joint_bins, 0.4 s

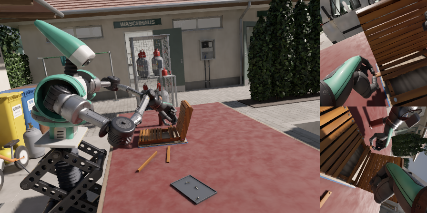R joints 67 27 -64 107 33 -71 -15, 563 3 114, 55 -29 -78, 34 93 -11, 0, tips 21 44 80, 18 46 124, 6 43 74, -10 40 66, -22 38 60. L joints 92 61 -104 104 54 -31 66, 578 187 33, 4 -33 -94, -100 4 -5, 2, tips 18 -34 106, 19 -57 109, 7 -45 63, -10 -43 56, -22 -42 51. Torso joints 196. Base. Camera 359 -1144 481, 12 97 -22, 99 -14 -9

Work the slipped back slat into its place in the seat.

128 128 128 128 128 128 128 0 128 128 128 128 128 128 128 128 128 128 128 128 128 128 128 128 128 128 128 128 128 128 1 128 128 128 128 128 128 128 128 128 128 128 128 128 128 128 128 128 128 128
